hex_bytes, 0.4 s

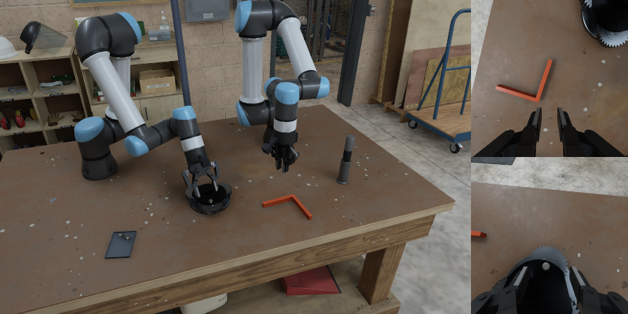R -115 734 978, 26 87 -42, -88 4 -47, 60. L 160 673 1034, 0 100 0, -64 0 77, 24. Camera 825, -1 52 85, 100 1 0

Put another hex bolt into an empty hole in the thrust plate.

86F9DF712910745B294A87FF800800800800800B78
